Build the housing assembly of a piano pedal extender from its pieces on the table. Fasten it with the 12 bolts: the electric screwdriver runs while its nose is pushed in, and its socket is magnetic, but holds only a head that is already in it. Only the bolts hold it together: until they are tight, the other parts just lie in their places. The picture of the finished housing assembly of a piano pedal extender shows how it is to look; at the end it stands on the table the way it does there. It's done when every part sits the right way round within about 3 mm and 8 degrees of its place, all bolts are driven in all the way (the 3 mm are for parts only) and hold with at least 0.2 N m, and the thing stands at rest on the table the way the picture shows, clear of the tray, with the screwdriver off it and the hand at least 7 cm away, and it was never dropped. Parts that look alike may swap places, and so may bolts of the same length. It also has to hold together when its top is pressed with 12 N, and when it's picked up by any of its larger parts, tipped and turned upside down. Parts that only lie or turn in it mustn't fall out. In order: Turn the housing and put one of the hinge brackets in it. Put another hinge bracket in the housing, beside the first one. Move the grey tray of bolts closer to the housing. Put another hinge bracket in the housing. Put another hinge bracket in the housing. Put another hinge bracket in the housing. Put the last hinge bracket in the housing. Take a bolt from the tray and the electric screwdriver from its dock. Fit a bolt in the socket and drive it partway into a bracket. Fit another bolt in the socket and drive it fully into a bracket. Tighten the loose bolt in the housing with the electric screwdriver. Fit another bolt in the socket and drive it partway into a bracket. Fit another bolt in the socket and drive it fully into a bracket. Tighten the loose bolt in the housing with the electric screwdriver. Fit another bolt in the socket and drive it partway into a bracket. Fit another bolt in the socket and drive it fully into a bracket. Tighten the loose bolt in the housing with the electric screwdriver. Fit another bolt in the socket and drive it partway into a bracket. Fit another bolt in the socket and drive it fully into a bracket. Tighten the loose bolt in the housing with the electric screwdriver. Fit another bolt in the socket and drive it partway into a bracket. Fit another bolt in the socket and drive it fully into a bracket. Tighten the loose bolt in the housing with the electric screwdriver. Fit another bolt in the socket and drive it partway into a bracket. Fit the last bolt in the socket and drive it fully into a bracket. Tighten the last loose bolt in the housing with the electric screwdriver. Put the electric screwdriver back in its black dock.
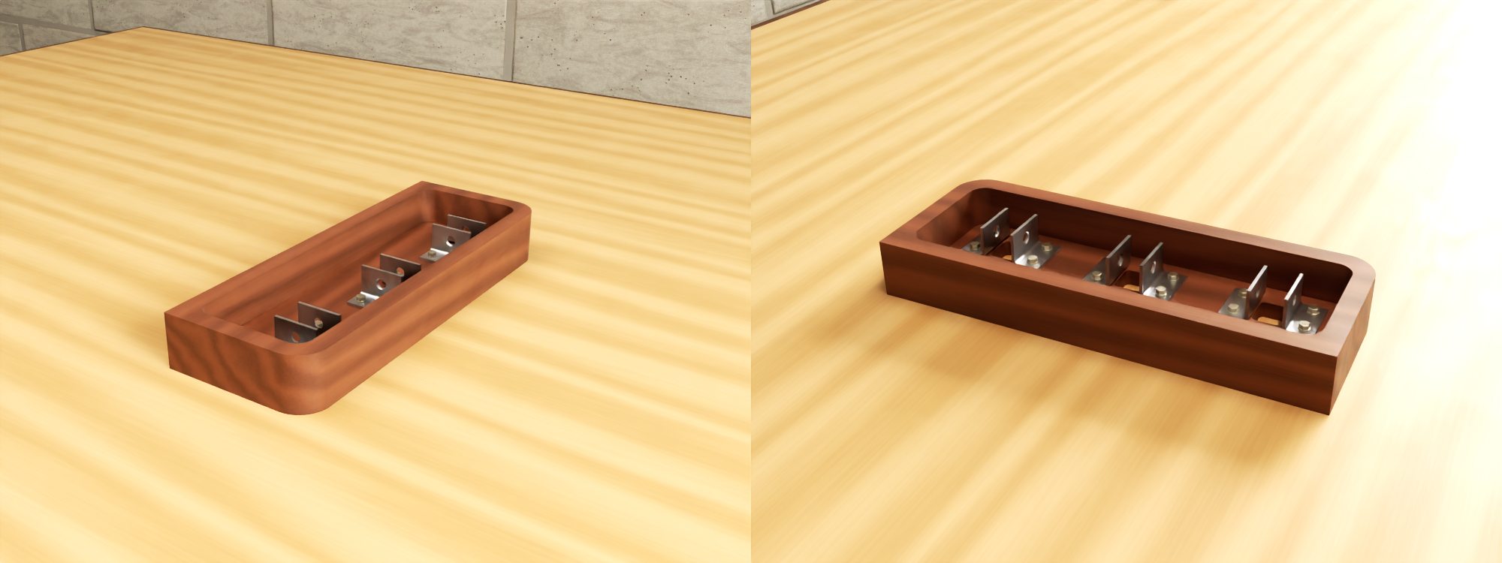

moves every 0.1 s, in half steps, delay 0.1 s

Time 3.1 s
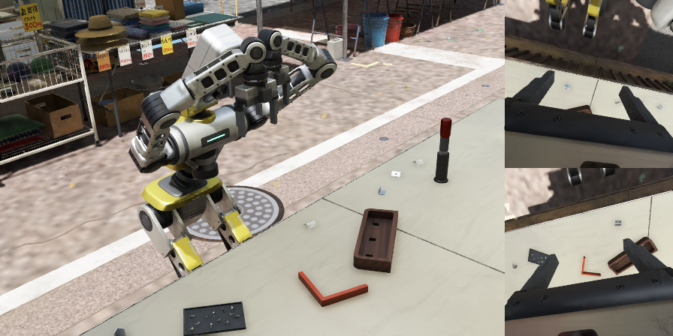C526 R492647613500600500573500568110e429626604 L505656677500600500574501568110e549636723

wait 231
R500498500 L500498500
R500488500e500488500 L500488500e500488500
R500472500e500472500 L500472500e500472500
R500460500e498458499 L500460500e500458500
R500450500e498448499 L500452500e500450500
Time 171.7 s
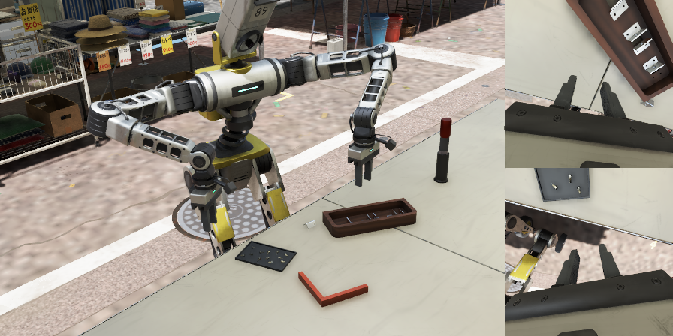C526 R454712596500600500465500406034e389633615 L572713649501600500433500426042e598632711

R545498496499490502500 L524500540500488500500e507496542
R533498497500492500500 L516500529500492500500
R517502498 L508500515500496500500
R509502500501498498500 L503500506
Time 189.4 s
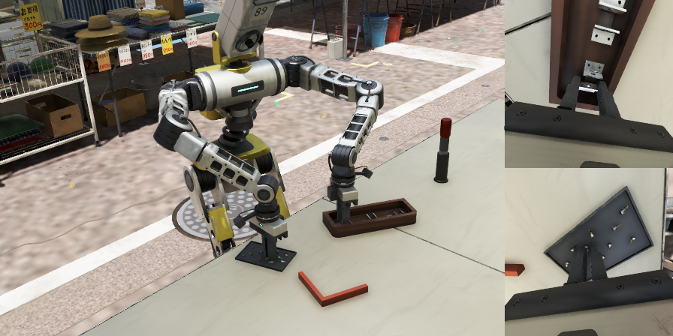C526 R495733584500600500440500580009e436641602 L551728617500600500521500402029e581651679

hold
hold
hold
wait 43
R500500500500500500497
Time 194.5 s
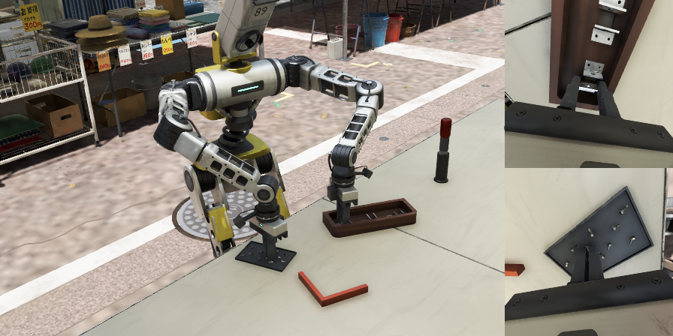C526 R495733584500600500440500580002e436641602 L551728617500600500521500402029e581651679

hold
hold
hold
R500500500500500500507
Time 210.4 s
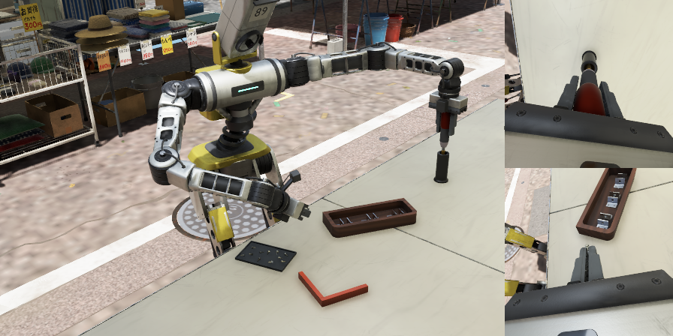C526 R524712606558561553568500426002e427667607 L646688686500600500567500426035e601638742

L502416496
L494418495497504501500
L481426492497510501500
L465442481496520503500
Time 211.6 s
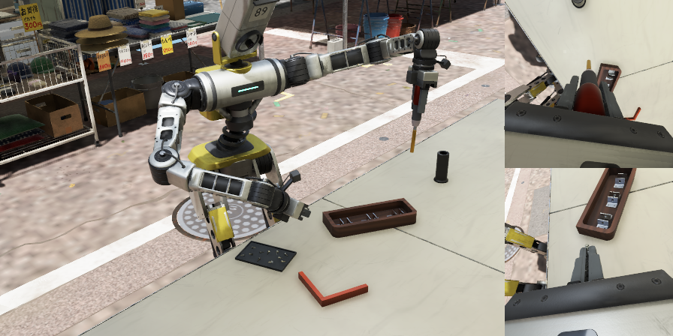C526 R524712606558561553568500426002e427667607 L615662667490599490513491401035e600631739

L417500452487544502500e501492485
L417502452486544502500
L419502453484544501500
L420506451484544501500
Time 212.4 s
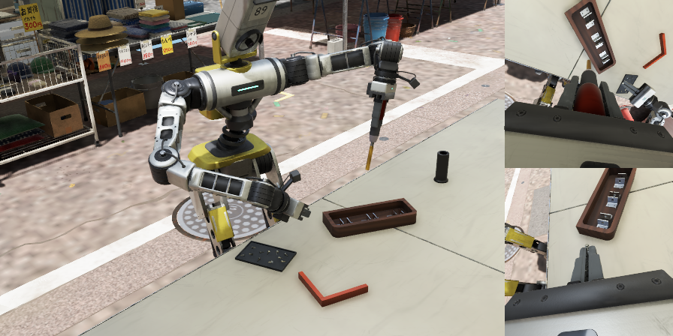C526 R524712606558561553568500426002e427667607 L578664646479595478450470419035e601631728

L420512451481542497500
L418514450481542497500
L418518450480542496500
L419518448478540495500
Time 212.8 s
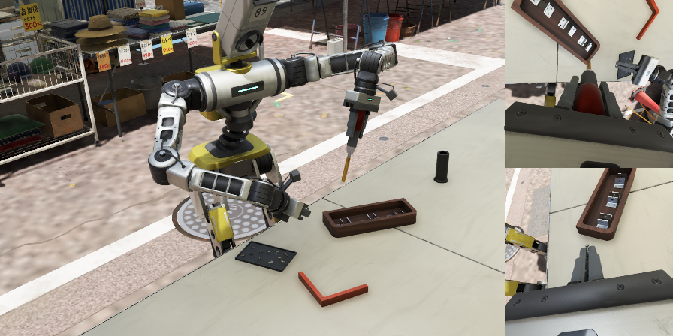C526 R524712606558561553568500426002e427667607 L557669634473592472424461448035e599631715

L421518449479540493500
L427520455480536494500e485504447
L436524462482530495500
L452524470488522496500
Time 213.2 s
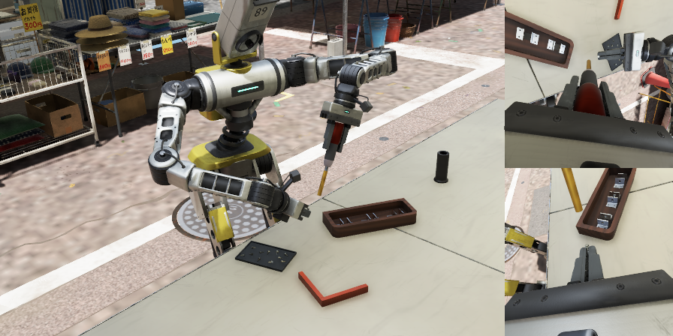C526 R524712606558561553568500426002e427667607 L542673625468589467413459473035e597632705

L469520477492514498500
L485512485
L494506495
L499502497
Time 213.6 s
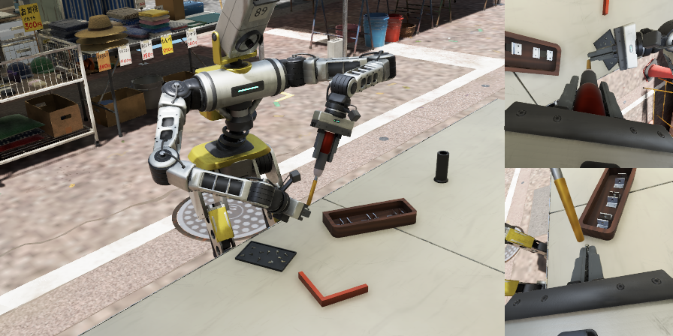C526 R524712606558561553568500426002e427667607 L536677620467588466410460484035e595634699

hold
hold
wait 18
L500502496
L501504489
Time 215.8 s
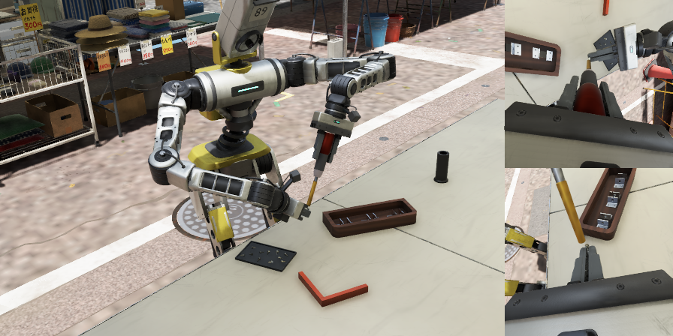C526 R524712606558561553568500426002e427667607 L536677620467588466410460483035e594634699

hold
R500498500 L500500496
L499502497
L497506496
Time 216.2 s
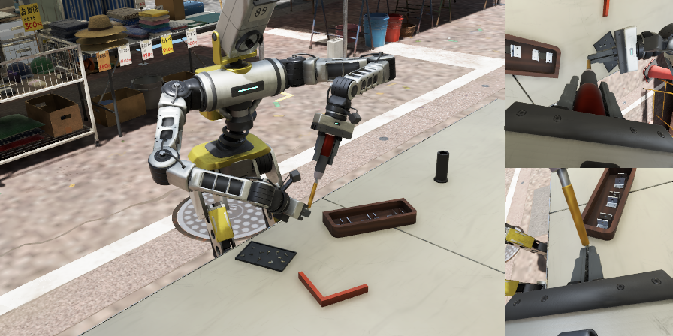C526 R524711606558561553568500426002e427667607 L536678618467588466410460483035e594635697

hold
hold
hold
hold
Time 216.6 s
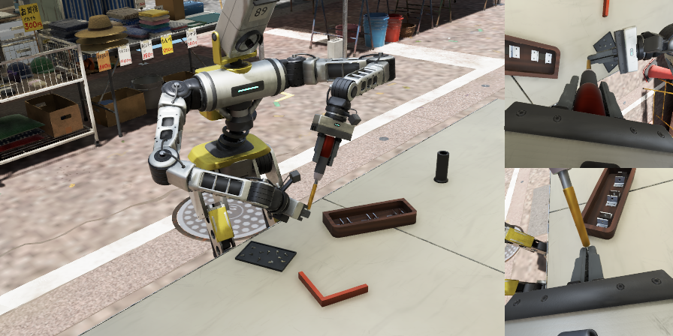C526 R523712606558562553568500426002e427667607 L536679618467588466410459483035e594635697

hold
hold
hold
hold
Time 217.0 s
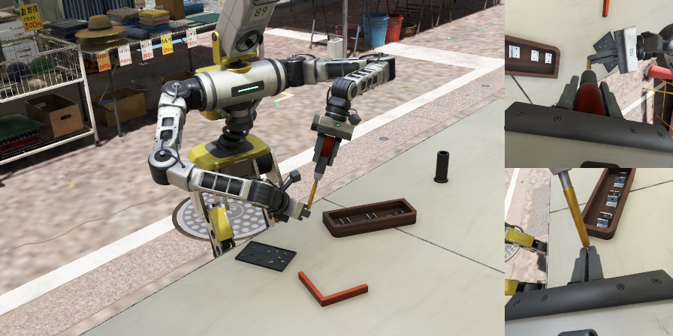C526 R523712606558562553568500426002e427667607 L536679618467588466410459483035e594635697

hold
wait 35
L498502499500498500500
L498502499504488505500
L498502499509476509500
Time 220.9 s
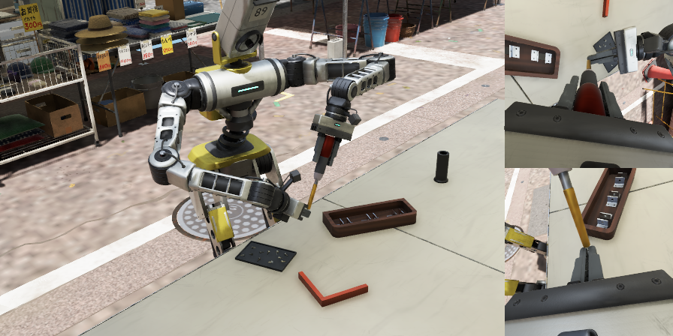C526 R524712606558562553568500426002e427667607 L536679618467588466410459483035e594635697

L498502499512470511500
L498502499512468511500
L500502500511468513500
L500502500511468513500
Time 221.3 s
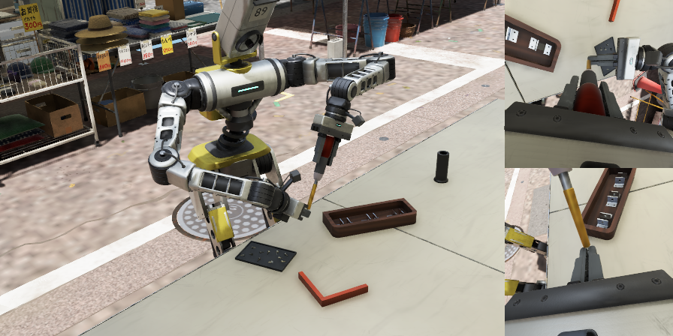C526 R524712606558562553568500426002e427667607 L536679618467588466421454459035e594635697

L500502500511468513500
L498500499512470511500e497490496
L498500499512470511500
L498500499511468513500
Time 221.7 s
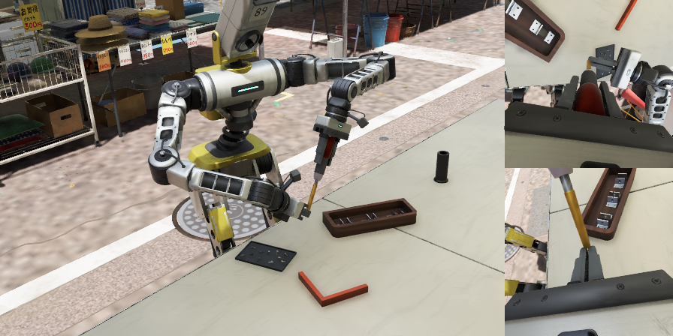C526 R524711606558562553568500426002e427667607 L536679618467588466436452440035e594634697

L500500500511468513500
L500498500511470513500
L500498500511470513500
L498500499511470513500
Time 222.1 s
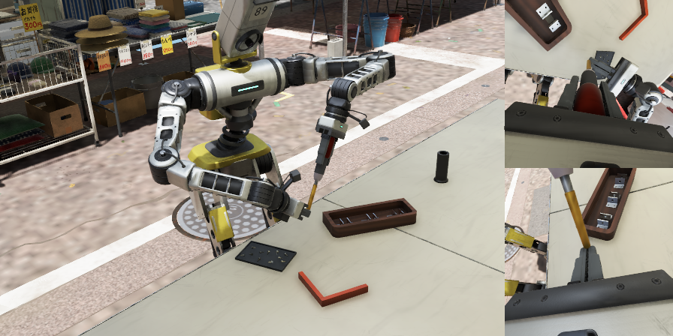C526 R524711606558561553568500426002e427667607 L536679618467588466457454423035e594633697

L500500500511470513500
L499500502511472510500
L499498502506482505500
hold
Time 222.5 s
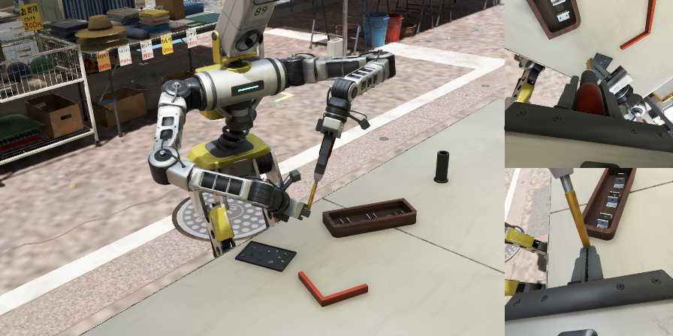C526 R524711606558561553568500426002e427667607 L536679618467588466481458411035e594632697

hold
L500500500
hold
hold
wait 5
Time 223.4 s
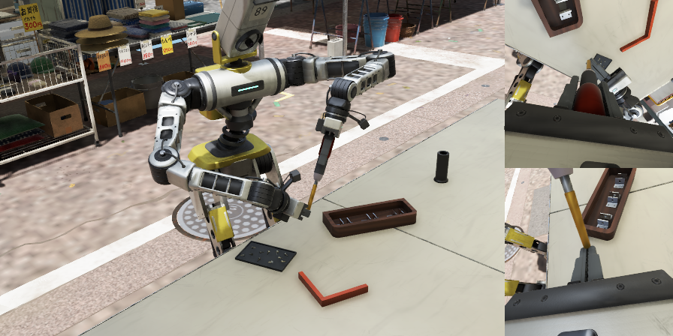C526 R524712606558561553568500426002e427667607 L536679618467588466482459411035e594632697

hold
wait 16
R500500500500500500514
R500500500500500500512
hold
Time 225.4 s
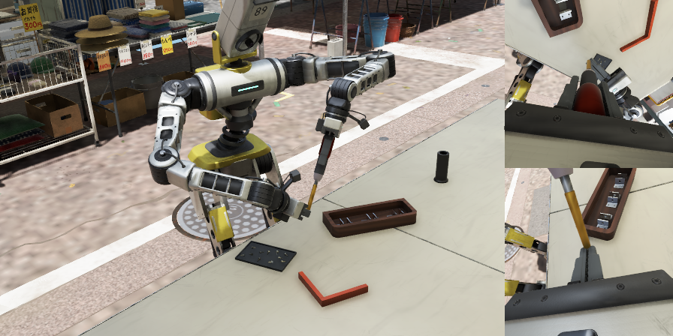C526 R524712606558561553568500426007e427667607 L536679618467588466482459411035e594632697

hold
hold
hold
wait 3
L500496500
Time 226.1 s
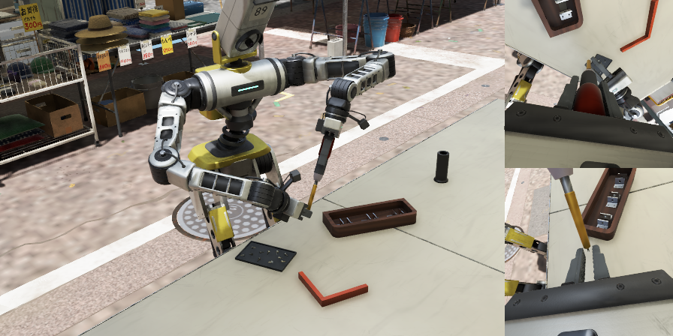C526 R524712606558561553568500426014e427667607 L536679618467588466482459411035e594632697

R498498499 L502494501
R494494495 L505490503
R488490489497498501500 L514486507
R480488483492496503500 L528482510504502497500
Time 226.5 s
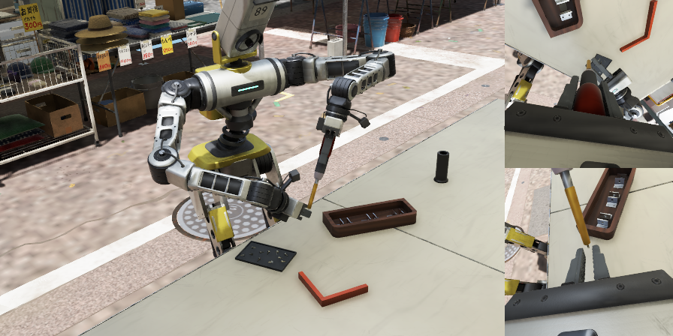C526 R523711605558562553568500427014e426667607 L537678618467588466482459411035e594632697

R474494477484492505495 L545480513506506492500
R467506473472484510500 L564486511507508486500
R464518470459476514500 L578492511508510484500
R460530465447466520500 L583496514510510485500
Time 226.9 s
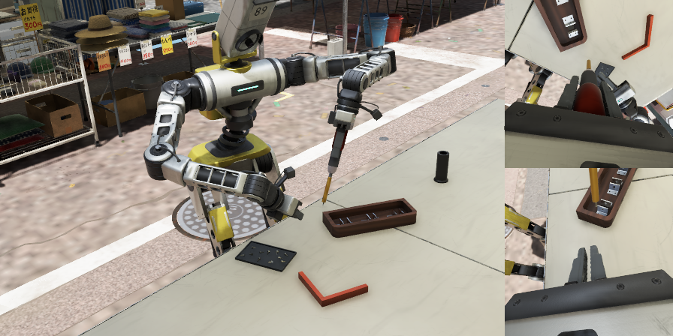C526 R516711600550573547575492434008e424663605 L548675621473592472475465410035e595630701

R454540462441460526500 L583498514511510483500e501488512
R453544464443456531500 L584502517511512483500
R456546463447456531500 L584506517511512483500
R461544466455460530500 L586514513513510484500
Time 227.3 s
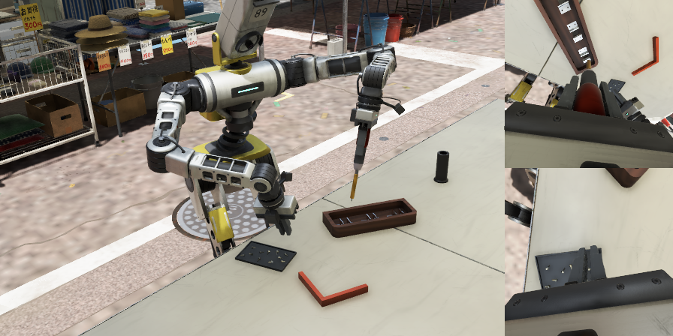C526 R505721591518597518595488470008e428656603 L569675625483597483462478410035e596629704

R465542472465466527500 L582522511513510484500
R475538483478476520500e521494500 L579526512512512486500
R485534490486486513500 L579526512512512486500
R495526497 L575530512512510486500
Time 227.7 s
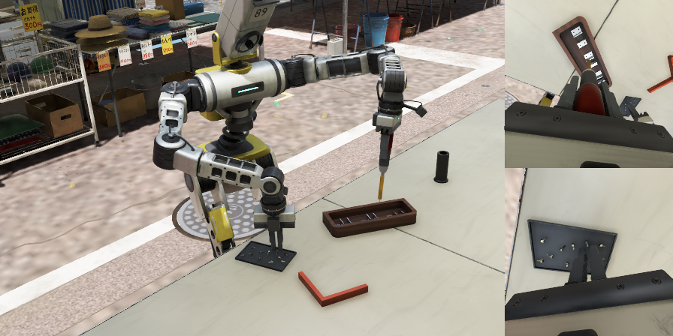C526 R500729586501600502599499489008e431655603 L585680627492599492453489412035e596630703

R499522502 L564534511511510488500
R500516500 L545536508506508492500
R500510500 L529534504503504495500
R500504500 L512532502
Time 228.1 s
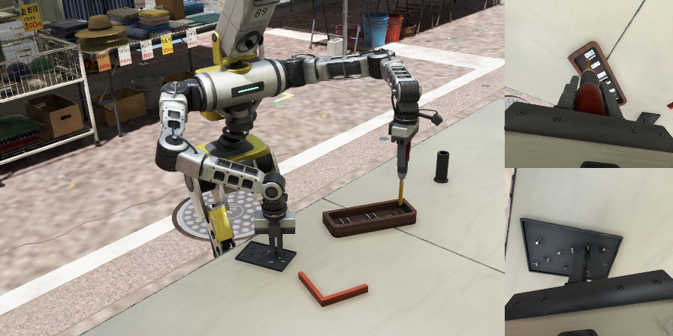C526 R500733586500600500600500490008e433656603 L598688629499600499447499415035e595633701

L503526499
L500516500
L500508500
L500502500
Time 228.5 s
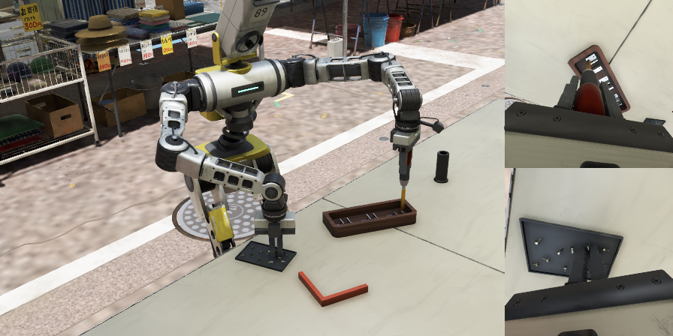C526 R500733586500600500600500490007e433656604 L599694629500600500447500415035e596635701

hold
hold
L500498500
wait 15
R500502500500500500497
hold
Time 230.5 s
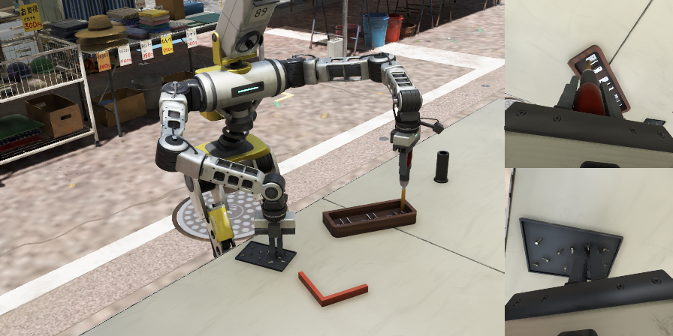C526 R500733586500600500600500490005e433656604 L599694629500600499447500415035e596635701

hold
hold
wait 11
L502500501
L502504501
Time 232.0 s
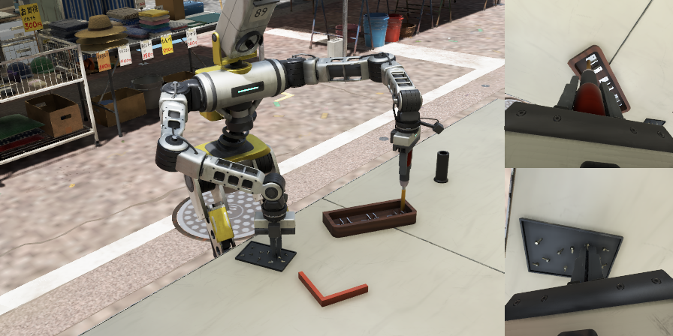C526 R500733586500600500600500490002e433656604 L599694629500600499447500415035e596635701

L502508501
hold
hold
hold
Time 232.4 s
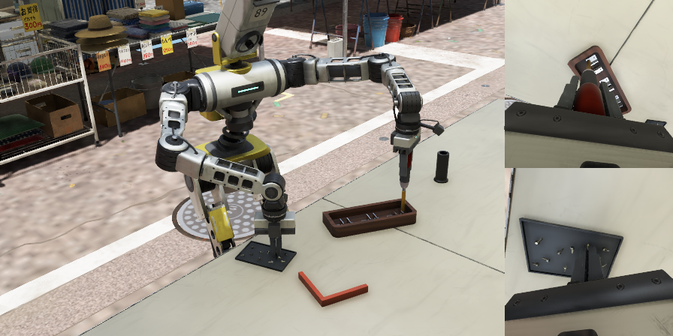C526 R500733586500600500600500490002e433656604 L599695629500600500447500415035e596636701

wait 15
L500500500
L498504499
hold
hold
hold
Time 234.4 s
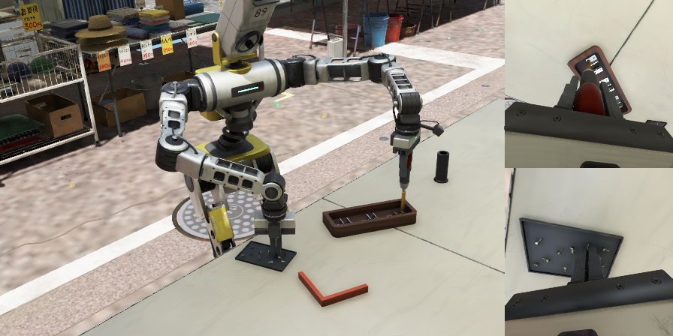C526 R500733586500600500600500490002e433656604 L599696629500600500447500415035e596636701

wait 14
R500498500 L501502498
R499492502 L501504498
R504480505502504496500 L500508500
R511468510509510491500 L500514500500500500500
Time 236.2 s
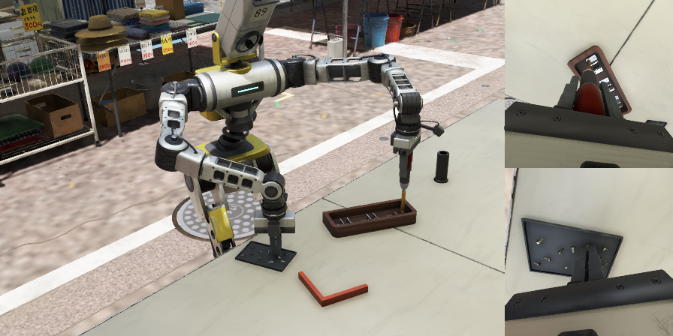C526 R500732586500600500600500490002e433656603 L599696629500600500447500415035e596636701

R522462518519518485500 L500514500
R533458524527528478500 L500514500
R543460534537538472500
R551462540547542471500
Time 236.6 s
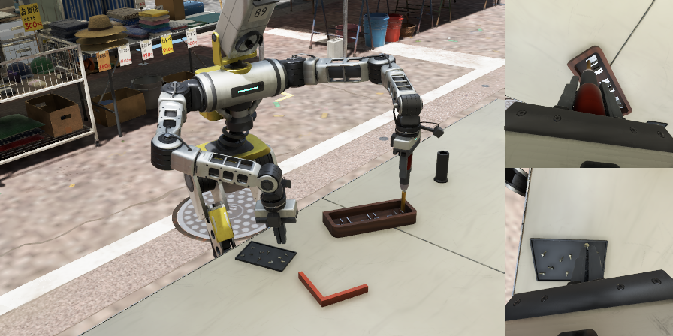C526 R507722592519596518594488468002e429656603 L599697629500600500447500415035e596637701

R556466543554544470500
R556468543558542472500
R549472539555536477500
R541478533550530483500
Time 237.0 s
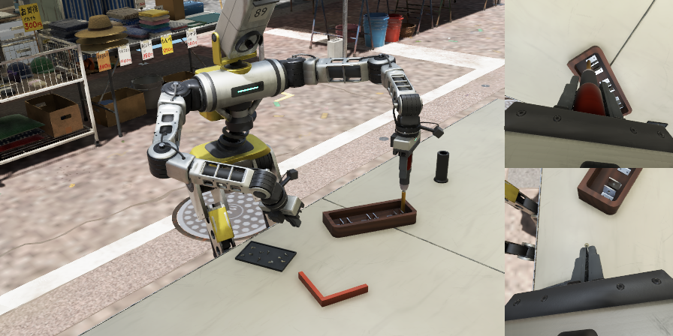C526 R517715601544579542578489439002e427661605 L599697629500600500447500415035e596637701

R530484525538522488500
R520490517524514492500
R511496510512506495500
R505498503
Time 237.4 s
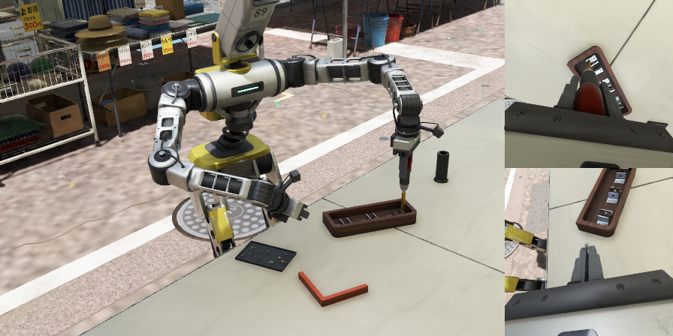C526 R523712606557563553568500426002e426668607 L599697629500600500447500415035e596637700

hold
R500500500500500500500
R500502500 L499506502
L501500503
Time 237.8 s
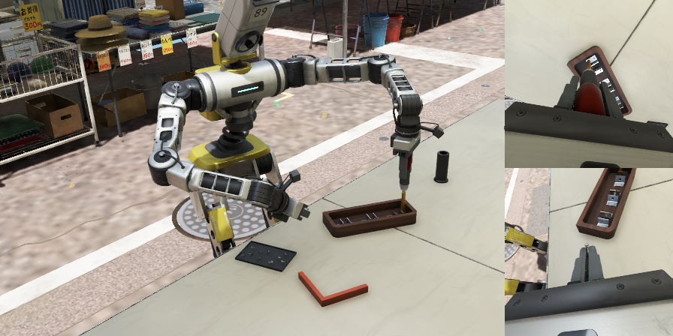C526 R523712606558562553568500426002e426668607 L599697629500600500447500415035e596637701

L505498512491500504500e510496528
Re502496501 L512500524481500510500
L516502533475500514500
L520504535471500516500
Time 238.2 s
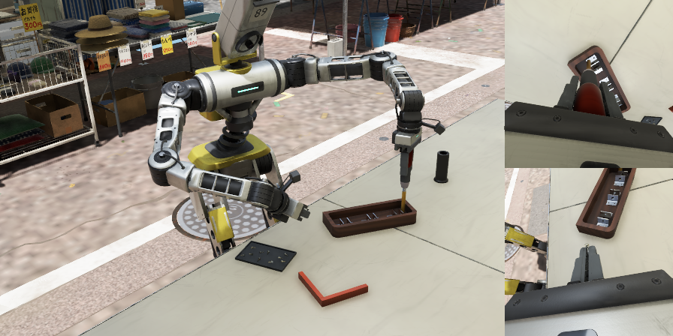C526 R523712606558562553568500426002e426668607 L601696632495599490448489416035e598636707

L519506537471500516500
L517508536471500516500
L516510533472500515500
L515510528477500513500
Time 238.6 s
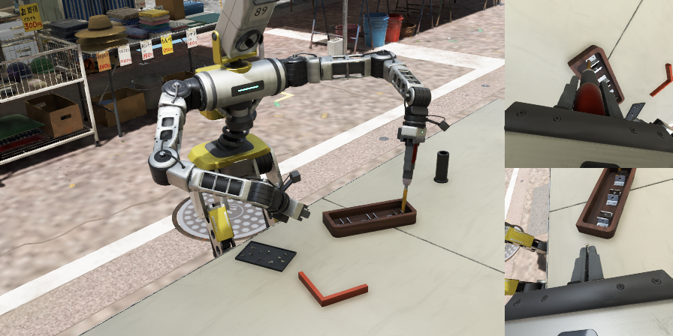C526 R523712606558562553568500426002e427668607 L605699641481591464451460422035e602641731

L510506519485500508500
L506502510489500503500
R500500500 L502492505494500503500
L499484502
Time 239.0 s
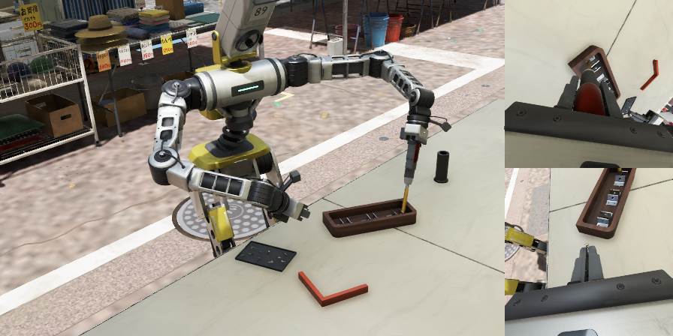C526 R523712606558562553568500426002e427668607 L607699644477587456453451427035e601643737

L500480500
L500482500
L500488500
hold
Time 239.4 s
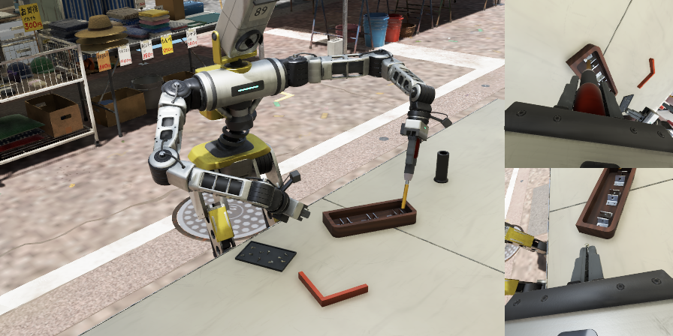C526 R523712606558562553568500426002e427668607 L607696644477587456454451426035e601642737

hold
hold
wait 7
L500498500498500499500
hold
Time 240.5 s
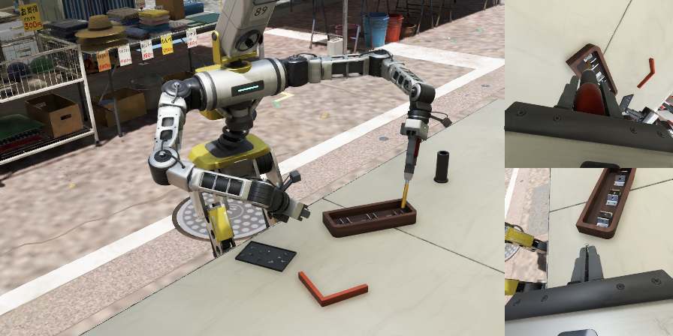C526 R523712606558562553568500426002e427668607 L607696644477587456454451427035e601642737

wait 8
L499496502
L501490503
L500480504
L494468503500502500500
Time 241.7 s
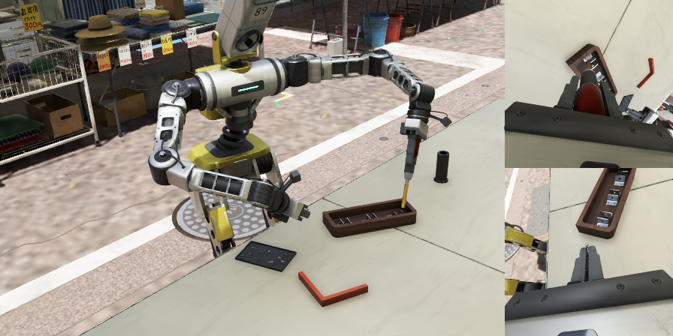C526 R523712606558562553568500426002e427668607 L607695644477587456453450427035e601642738

L483460498500504500500
L465456493500508500500
L445458485499512497500
L424460476500514496500
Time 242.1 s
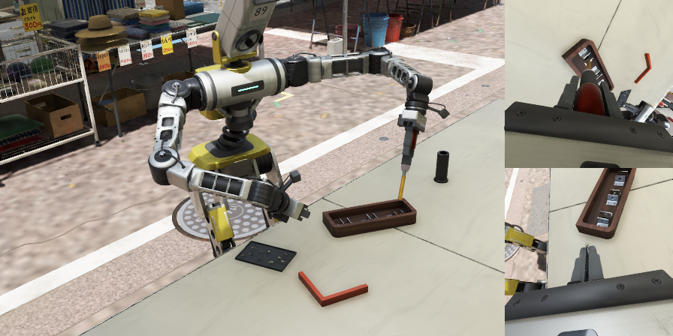C526 R523712606558562553568500426002e427668607 L603688644476587457451451428035e601640738

L412462470499516497500
L407464467499516497500
L407468467497518496500
L407470467497518496500
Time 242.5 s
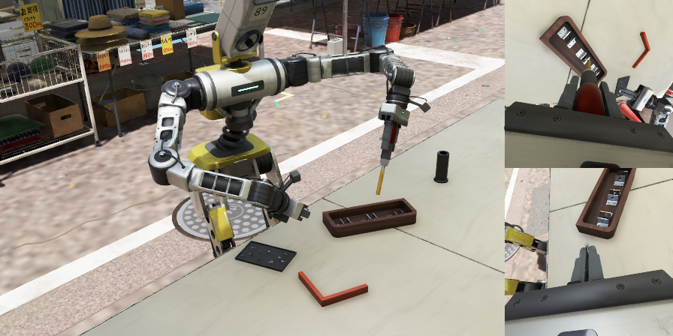C526 R523712606558562553568500426002e427668607 L585680638474587459442452435035e602638732

L406476469499518497500e495480445
L404480468499518497500
L405484466497518496500
L405490466496518498500
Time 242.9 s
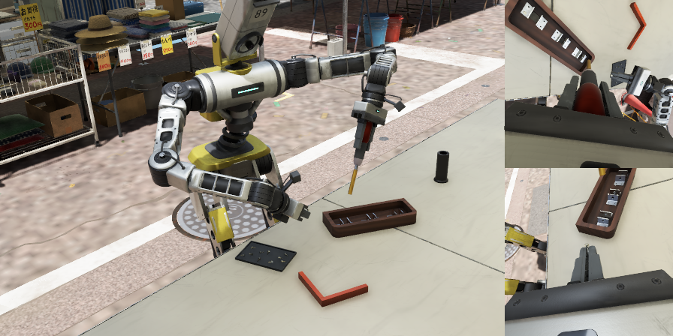C526 R523712606558562553568500426002e426669607 L563675631471588462432453444035e601634720

L408498470498518499500
L418500471498516499500
L433502474496512498500
L452508479498508499500
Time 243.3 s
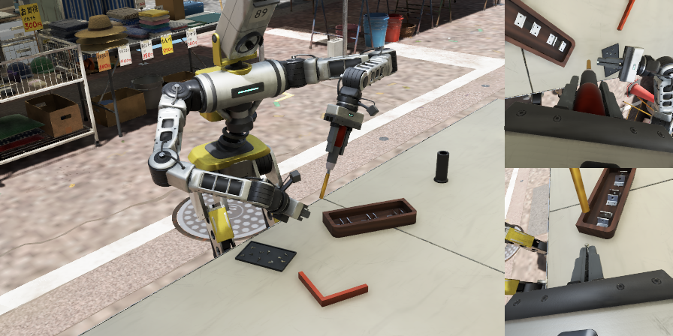C526 R523712606558562553568500426002e426668607 L543674624468588465424454454035e597632705

L470512484500506500500
L485510490
L495506497
L498500499
